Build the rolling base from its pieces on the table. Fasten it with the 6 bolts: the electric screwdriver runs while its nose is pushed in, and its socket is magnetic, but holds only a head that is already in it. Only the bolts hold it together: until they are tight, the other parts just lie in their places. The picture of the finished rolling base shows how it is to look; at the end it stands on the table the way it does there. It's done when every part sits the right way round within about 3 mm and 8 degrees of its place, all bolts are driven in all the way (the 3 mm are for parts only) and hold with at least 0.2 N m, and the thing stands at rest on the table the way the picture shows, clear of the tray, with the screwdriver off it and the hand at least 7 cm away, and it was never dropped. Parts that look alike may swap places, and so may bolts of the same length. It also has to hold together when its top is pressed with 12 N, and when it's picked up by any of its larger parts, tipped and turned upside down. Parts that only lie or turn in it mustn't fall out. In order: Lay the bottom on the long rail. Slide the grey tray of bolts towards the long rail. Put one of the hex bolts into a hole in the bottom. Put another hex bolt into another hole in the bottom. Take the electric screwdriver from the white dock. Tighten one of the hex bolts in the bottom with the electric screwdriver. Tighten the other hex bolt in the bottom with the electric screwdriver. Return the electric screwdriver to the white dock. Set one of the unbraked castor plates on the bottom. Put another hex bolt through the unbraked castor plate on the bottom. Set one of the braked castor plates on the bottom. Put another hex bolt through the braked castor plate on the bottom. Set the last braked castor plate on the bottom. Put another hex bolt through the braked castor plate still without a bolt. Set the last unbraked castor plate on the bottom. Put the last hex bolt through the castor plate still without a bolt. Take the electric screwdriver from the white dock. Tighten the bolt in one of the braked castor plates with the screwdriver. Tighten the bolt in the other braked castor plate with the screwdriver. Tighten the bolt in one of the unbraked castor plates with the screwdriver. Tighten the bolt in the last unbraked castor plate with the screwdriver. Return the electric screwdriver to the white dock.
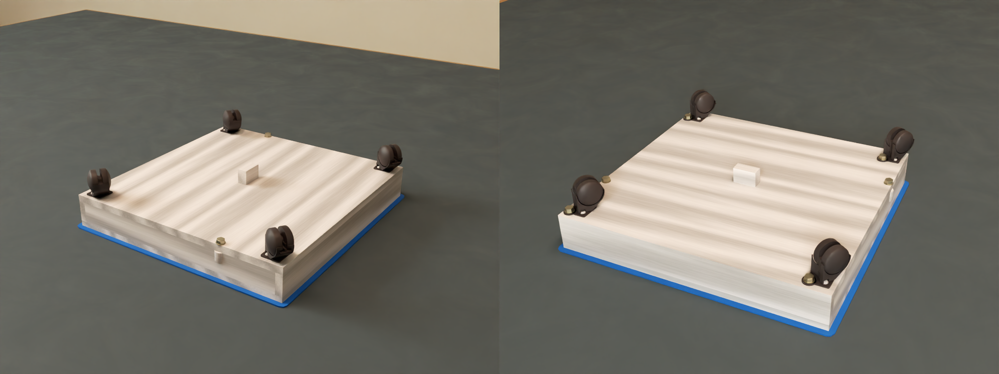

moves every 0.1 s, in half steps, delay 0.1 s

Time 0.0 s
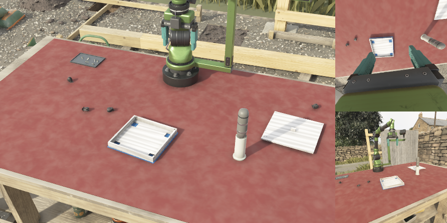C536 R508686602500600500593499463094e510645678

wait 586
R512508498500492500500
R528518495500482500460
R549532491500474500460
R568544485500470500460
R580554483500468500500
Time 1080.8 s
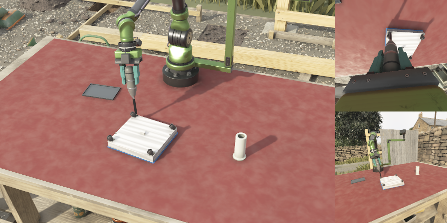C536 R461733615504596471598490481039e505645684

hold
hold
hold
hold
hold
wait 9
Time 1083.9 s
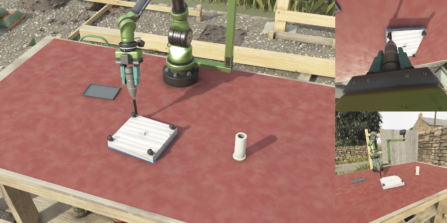C536 R461733614502596471594488467039e505645684

R498502502503534495500
R500502502503536495500
R500498502501536496500
R498500502503534493500
R498500500503534493500
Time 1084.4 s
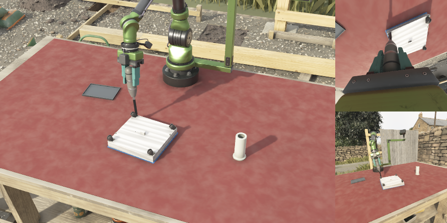C536 R461733615497596473577485437039e506644685

R500500500503536495500
R500498502503536495500
R500500502503534493500
R500500502501522496500
hold
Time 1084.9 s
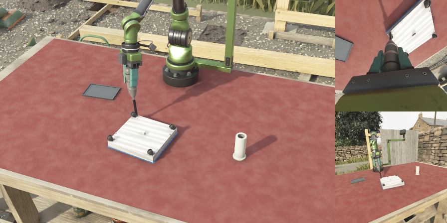C536 R461734615494597477551483416039e506645684

R500498500
hold
hold
hold
hold
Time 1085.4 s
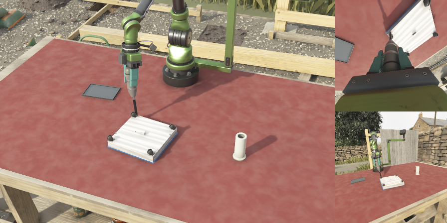C536 R461734615494597477550483415039e506645684

hold
hold
hold
hold
hold
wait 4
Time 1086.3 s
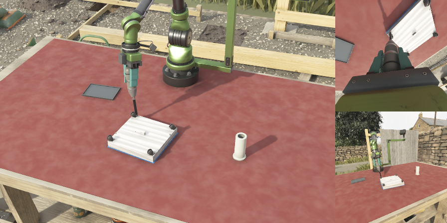C536 R461734615494597477551483415039e506645684

hold
hold
hold
hold
hold
hold
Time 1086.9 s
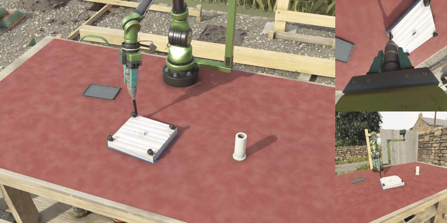C536 R461734615494597477551483415039e506645684

hold
hold
hold
hold
hold
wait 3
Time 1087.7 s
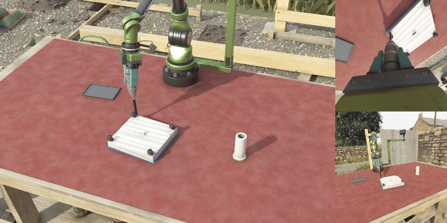C536 R461734615494597477551483415039e506645684

hold
hold
hold
hold
hold
hold
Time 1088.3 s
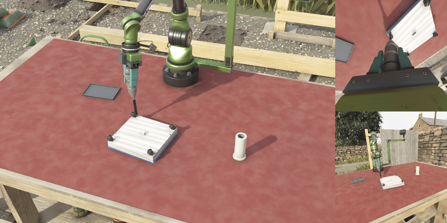C536 R461734615494597477551483415039e506645684

hold
hold
hold
hold
hold
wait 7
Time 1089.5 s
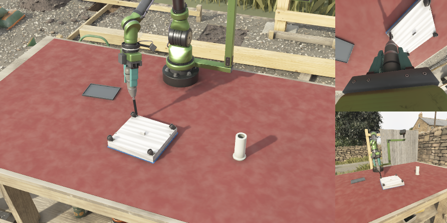C536 R461734615494597477551483415039e506645684

hold
hold
hold
hold
hold
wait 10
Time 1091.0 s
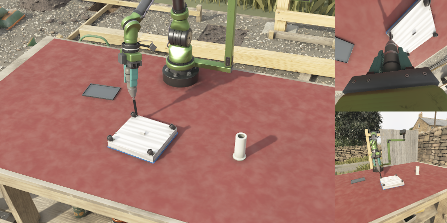C536 R461734615494597477551483415039e506645684

hold
hold
hold
hold
hold
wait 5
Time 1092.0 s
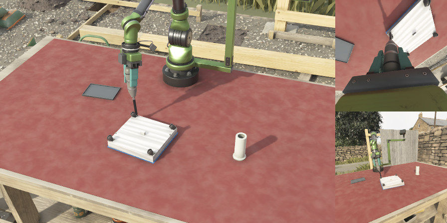C536 R461734615494597477551483415039e506645684

hold
hold
hold
hold
hold
hold
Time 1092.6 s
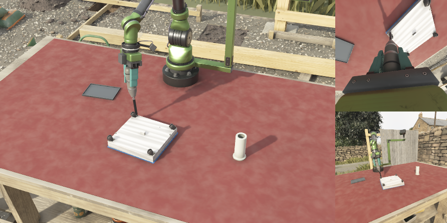C536 R461734615494597477551483415039e506645684

hold
hold
hold
hold
hold
R503498495504500501500
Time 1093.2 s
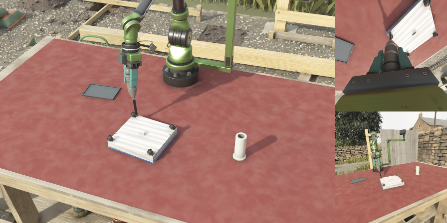C536 R461734615494597477551483415039e506645684

R506496489509500504500
R509494484513500506500
R509494484513500506500
R509496484511500506500
R507498484511500506500
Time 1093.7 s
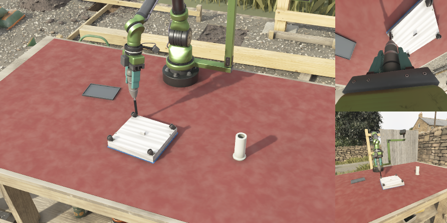C536 R462733612490599487551494414039e505645680

R504498489
R503500495
hold
R502502500
hold
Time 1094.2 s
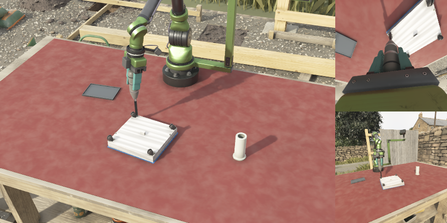C536 R463733610487599491551499414039e505646677

hold
R500502500
hold
R500502500500500500500
hold
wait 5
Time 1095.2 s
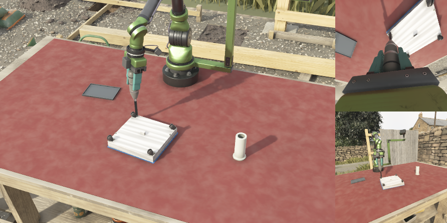C536 R463733610487599492551499414039e505646677

hold
hold
hold
hold
hold
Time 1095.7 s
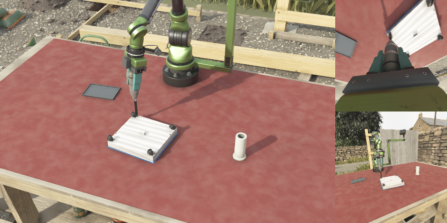C536 R463733610487599492551499414039e505646677

hold
hold
hold
R500500500
R500498500
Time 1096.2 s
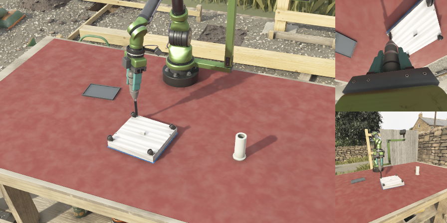C536 R463733610487599492551499414039e505646677

R500496500
R498496498502500498500
R496496499
R498498498
R498500498
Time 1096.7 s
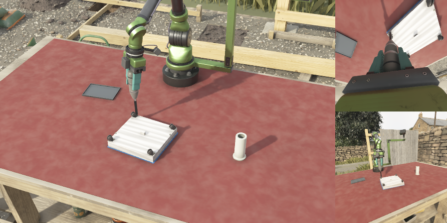C536 R463733610489599492551499414039e505646677

hold
R500500500
hold
hold
hold
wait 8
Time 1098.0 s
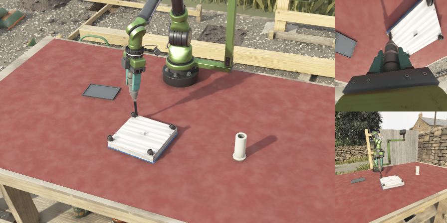C536 R463733610488599492551499414039e504646676

hold
hold
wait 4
R500504500
R500508500
R500512500
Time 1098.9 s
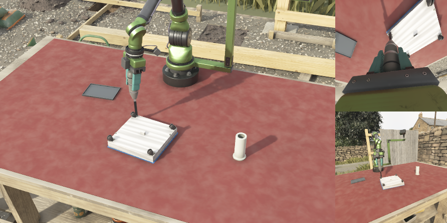C536 R463733610488599492551499414039e504646676

R500512500
R500510500
R500510502
R500512502
hold
